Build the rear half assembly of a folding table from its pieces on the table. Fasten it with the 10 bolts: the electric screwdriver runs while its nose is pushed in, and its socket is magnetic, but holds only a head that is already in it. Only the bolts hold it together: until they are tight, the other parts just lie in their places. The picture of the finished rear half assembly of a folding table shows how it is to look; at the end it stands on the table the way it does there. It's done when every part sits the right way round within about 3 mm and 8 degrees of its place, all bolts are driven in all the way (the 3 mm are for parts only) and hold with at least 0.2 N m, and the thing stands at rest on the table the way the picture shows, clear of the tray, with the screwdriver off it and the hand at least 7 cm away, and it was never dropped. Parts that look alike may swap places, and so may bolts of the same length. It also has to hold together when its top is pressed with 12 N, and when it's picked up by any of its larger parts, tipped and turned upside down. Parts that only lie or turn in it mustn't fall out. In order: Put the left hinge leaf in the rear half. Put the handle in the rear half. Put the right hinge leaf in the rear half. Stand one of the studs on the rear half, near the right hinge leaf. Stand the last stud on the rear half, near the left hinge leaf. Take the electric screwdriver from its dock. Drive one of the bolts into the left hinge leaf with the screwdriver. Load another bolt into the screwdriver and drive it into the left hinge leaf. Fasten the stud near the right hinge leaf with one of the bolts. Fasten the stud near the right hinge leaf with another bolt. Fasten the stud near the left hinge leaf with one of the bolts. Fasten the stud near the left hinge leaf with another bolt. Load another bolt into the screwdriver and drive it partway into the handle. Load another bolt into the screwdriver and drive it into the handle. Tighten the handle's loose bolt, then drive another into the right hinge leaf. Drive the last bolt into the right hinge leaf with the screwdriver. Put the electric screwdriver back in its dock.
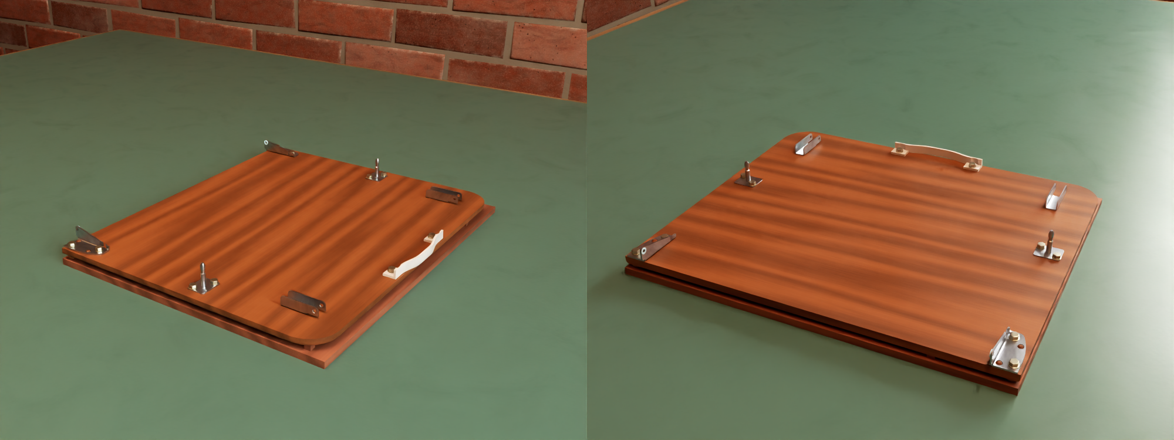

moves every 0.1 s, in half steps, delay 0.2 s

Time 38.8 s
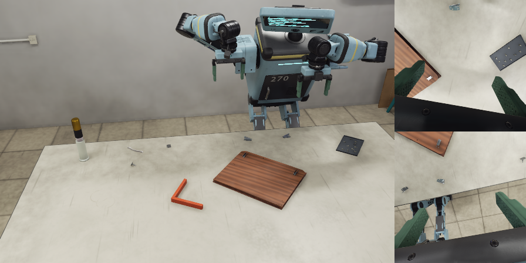C531 R527661627500600500400500491110e483617690 L617676612500600500600500509110e687638639

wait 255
R496502501
R490506502
R482510503499498498500e489514511
R476514505500498496500
R471520507500498496500e480524516
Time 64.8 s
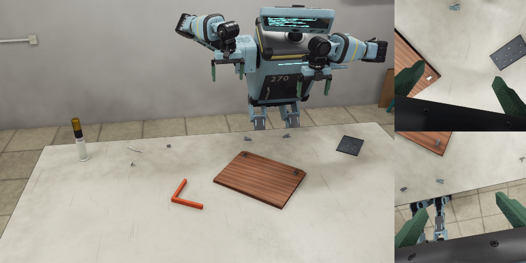C531 R524663628501600500400501491110e481619691 L617676612500600500600500509110e687638639

R467526508500496496500
R467534508500492496500e476538520
R468540510500490494500e476542520
R469544510502490493500e473550519
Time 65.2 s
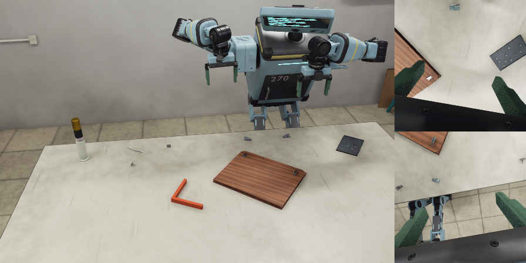C531 R517669630505600500401505486110e476626695 L617676612500600500600500509110e687638639

R474552510501486491500e473558513
R480562510501482491500
R490564508501480491500e478568504
R503568507502476489500
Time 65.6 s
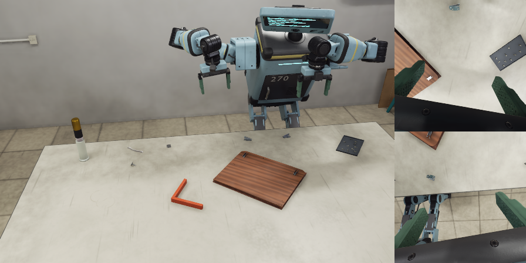C531 R512681632512599501404512475110e470640698 L617676612500600500600500509110e687638639

R514570503502470489500e487574488
R528570500500464489500e491576478
R540570498498462490500
R550564496496458491500e502576461
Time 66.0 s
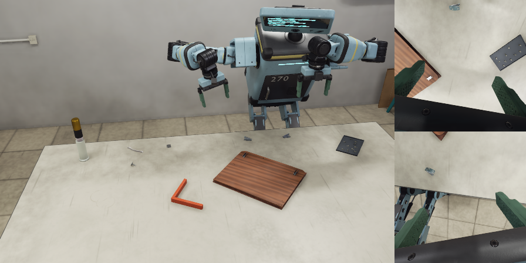C531 R515695632519598505412520456110e467656695 L617676612500600500600500509110e687638639

R561560496496454491500e509574451
R571554494495450493500e517564444
R576548492492448497500e521556436
R581540493492448497500e526546434
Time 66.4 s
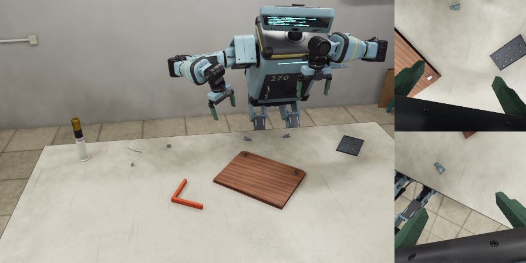C531 R528708631523597510434523428110e469671685 L617676612500600500600500509110e687637639

R580534497490446497500e532540432
R578526498489446500500e535526435
R575524501488448502500e537520434
R569516501488448502500e538508436
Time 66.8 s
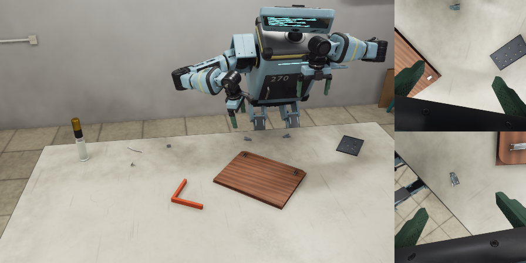C531 R545716630519597512469518407110e476680670 L617676612500600500600500509110e687638639

R564514505489450504500e538504438
R557510504488454507500e541498444
R549508505488458507500e538492449
R543506505488460509500e534488455
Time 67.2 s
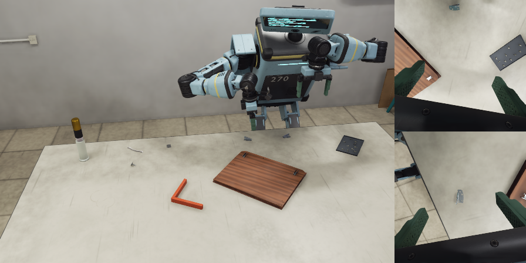C531 R560719631511599509505508400110e485681656 L617676612500600500600500509110e687638639

R534506506490466508500e532490462
R529502504491470505500e528486468
R523504504494476507500
R516502502494480507500e520490479
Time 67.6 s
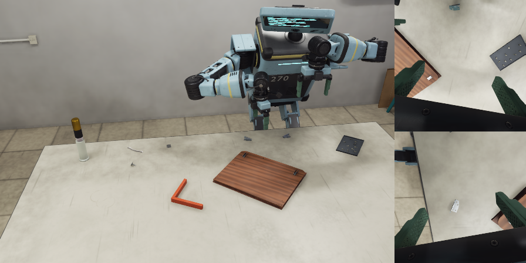C531 R568720632503600503534501406110e492679648 L617676612500600500600500509110e687638639

R511500502495486504500
R507500502496492501500
hold
hold
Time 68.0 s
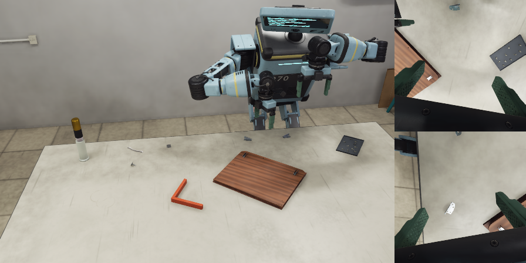C531 R570721632500600500542500409110e495677644 L617676612500600500600500509110e687638639

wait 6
R502500499500500500486
R513502501
R532506505500500500465
R550510507
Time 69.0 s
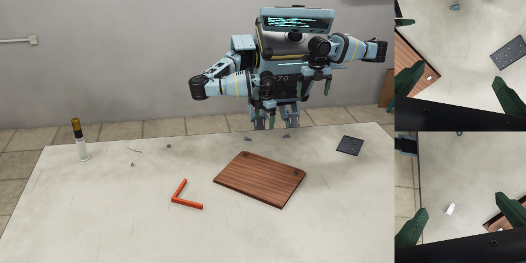C531 R572721633500600500542500409089e496678643 L617676612500600500600500509110e687638639

R559512509500500500472e554508462
R563512512
R562512517500500500472
R563512519
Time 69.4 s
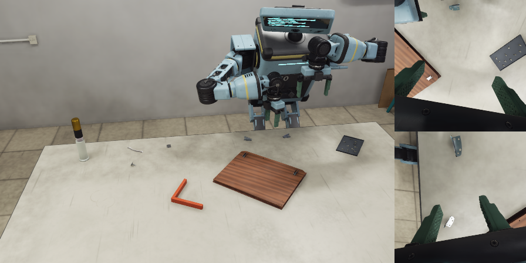C531 R583723634500600500542500409054e507680636 L617676612500600500600500509110e687638639

R561514519502500499474
R557522521
R551534521500500500495
R534540515
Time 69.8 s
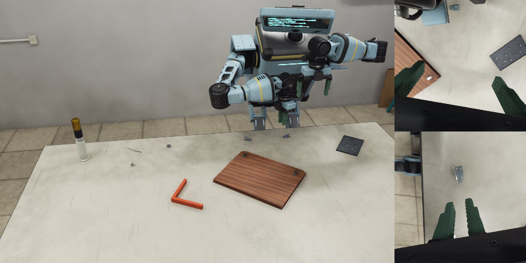C531 R598728639500600501542501409013e521684630 L617676612500600500600500509110e687638639

R514538508
R503526503
R499512503
hold
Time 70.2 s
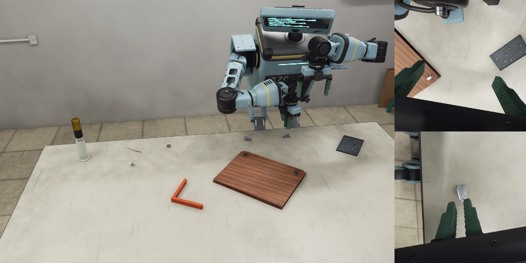C531 R601734641500600501542501409013e526688630 L617676612500600500600500509110e687638639

hold
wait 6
R500502500
R500514500
R501530502
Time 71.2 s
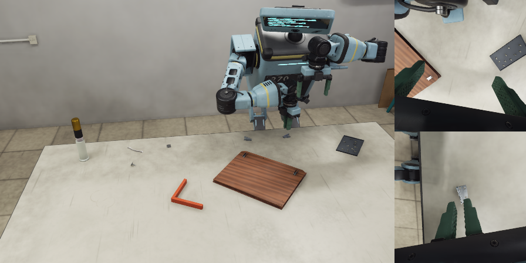C531 R601735641500600500542500409013e526689630 L617676612500600500600500509110e687638639

R501538504497498499500
R500540504
R499532503
R500520500
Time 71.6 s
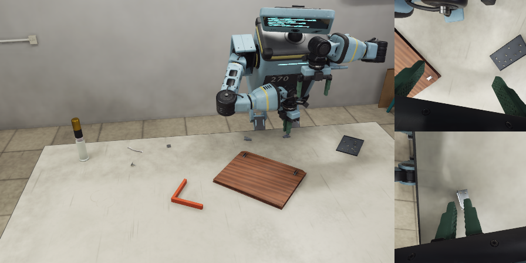C531 R601742642500600499543499410013e525693631 L617676612500600500600500509110e687638639

hold
R500502500
R500500500500500500487
hold
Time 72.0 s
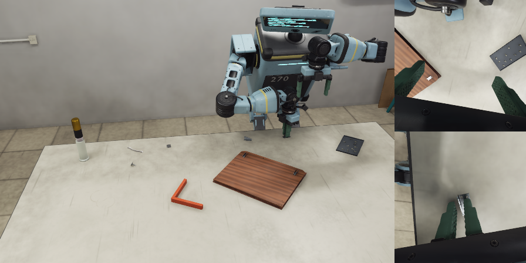C531 R601745642500600499543499410012e525694632 L617676612500600500600500509110e687638639

hold
hold
hold
hold
hold
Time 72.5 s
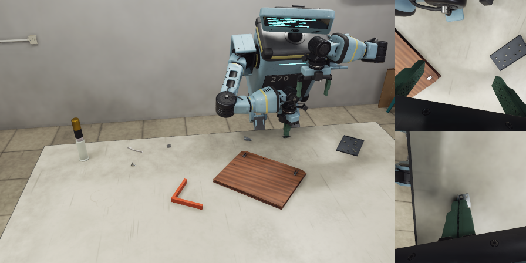C531 R601745642500600499543499410000e525694632 L617676612500600500600500509110e687638639

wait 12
R500496500 L500496500
R501482502 L503480501500498500500
R499464498500504500500e501476491 L511468502500492500500e508466514
R494442485500516500500 L543472507500474500500e541460523
R489432466500530500500 L576486514500456500500
R483450449500544500500 L596502521500446500500
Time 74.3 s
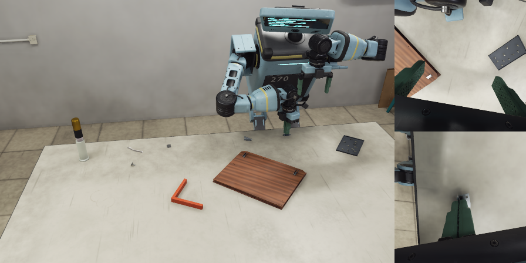C531 R601739641501600499541499409000e525689631 L619672612500600500599500514110e690633642

R476472438500554500500 L601514523500442500500e597500536
R475484435500560500500 L602518521500440500500
R477490434500560500500 L604518520502440499500
R476496432500560500500 L605520516502440499500
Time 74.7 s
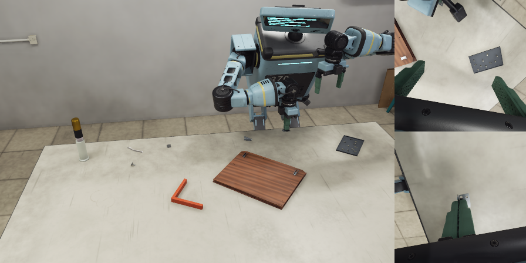C531 R597730630501600499507499400000e520685631 L640673616500600499585501553110e711632649

R473496431500560500500 L604520514500440500500e579512555
R473492429500560500500 L600520515500440500500
R472488427500560500500e492486501 L600518520500440500500
R472488427500560500500 L600516521502440499500
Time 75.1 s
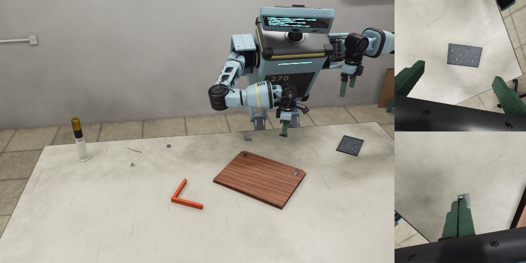C531 R591728615500600500461500408000e517685632 L662677620500600499553501585110e730636661

R473490429500558500500 L602516525502442499500
R474492433500558500500 L603516527502442499500
R474490433498560501500 L602512525500440500500
R473490435498560501500 L605514522499440498500
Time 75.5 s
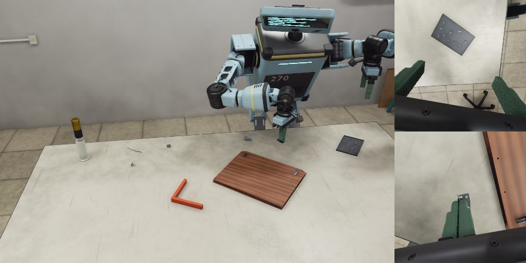C531 R585726597500600500421501438000e516682632 L687681626499600500504500600110e744642676

R475492435498558501500 L603516518499442498500
R478492436500558500500 L597518514500444500500
R478488436500560500500e519484488 L586516512502450499500
R477488434498560501500 L566512509502462499500
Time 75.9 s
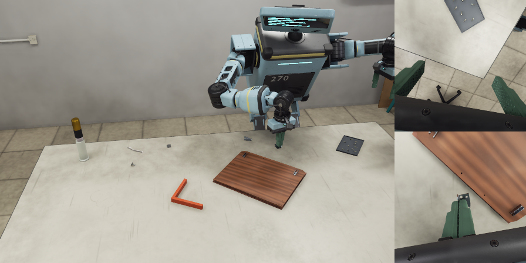C531 R579724583500600500402500479000e519681630 L710685630499600499460500592110e753649691

R476488432498558501500 L541506506499476498500
R473488431500560500500 L520502503499490498500
R474492433500560500500
R478502438498556501500 L500500500500500500500
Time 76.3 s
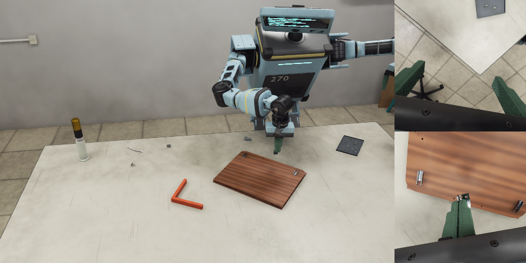C531 R574721570500600500402500519000e526677627 L720686631500600500443500582110e755652697

R481514445498548501500
R488524468498528501500
R495526491498510501500
R497518499
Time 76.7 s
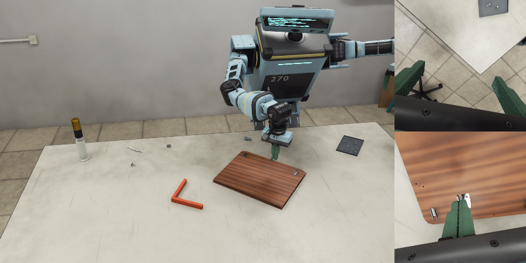C531 R570723558500600501417500556000e534676625 L720686631500600500442500582110e755652697

hold
hold
hold
hold
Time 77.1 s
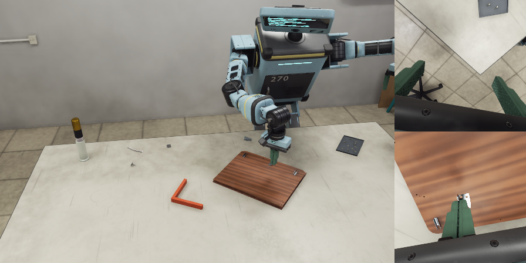C531 R569726557500600500418500557000e534677625 L720686631500600500443500582110e755652697

B500499500
B500496500
B500491500
R498502501 B500486500
B500481500
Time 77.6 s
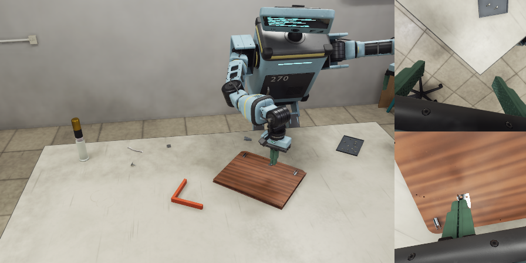C531 R568725557500600500418500557000e532677625 L719686631500600500443500582110e753652697

B500477501
B500473501
B499470501
B499468500
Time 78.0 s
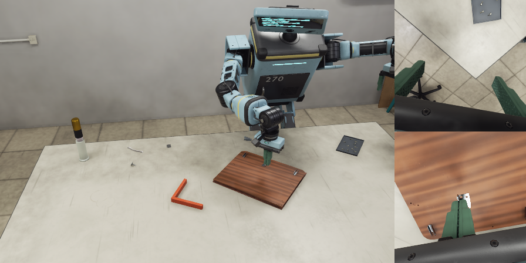C531 R558726556500600500418500557000e522677624 L709686630500600500442500582110e744652696

B500466500
B500464501
B500463501
B500463501
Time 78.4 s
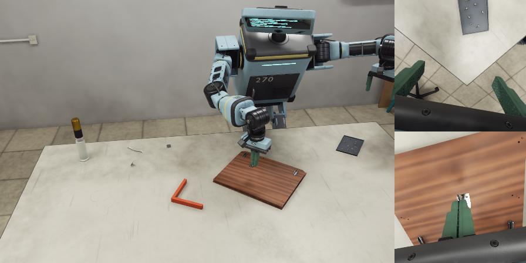C531 R544726555500600500418500557000e508677623 L694686629500600500442500582110e729652695

B500464500
B499465500
B499467501
B500469501
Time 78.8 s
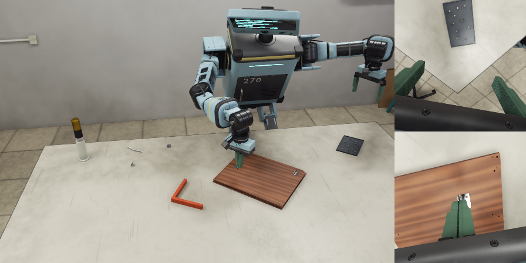C531 R530726554500600500417500556000e492677622 L680686628500600500442500582110e713652694

B500472501
B500475500
B500479500
B500483500
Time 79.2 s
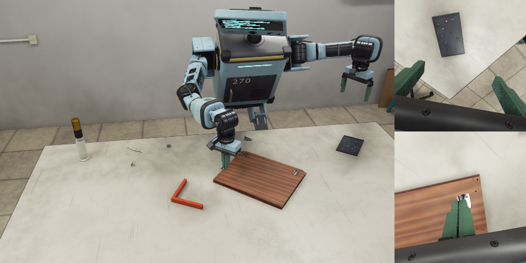C531 R517726552500600500417500556000e479677620 L667686627500600500442500581110e700652693

B500488500
B500493500
hold
hold
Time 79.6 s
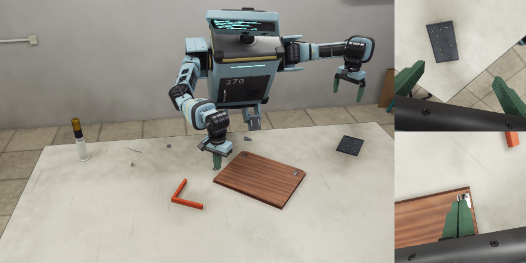C531 R510726552500600500417500556000e474677620 L660686627500600500442500582110e695652693

hold
hold
hold
hold
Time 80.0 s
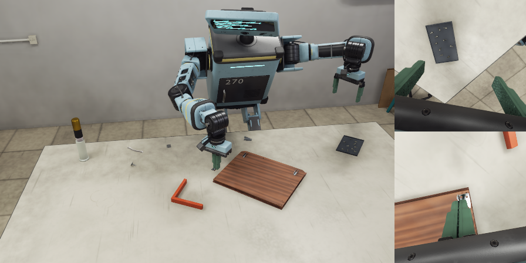C531 R510726552500600500417500556000e474677620 L660686627500600500442500581110e695652693

hold
hold
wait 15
R503512503
R506532510
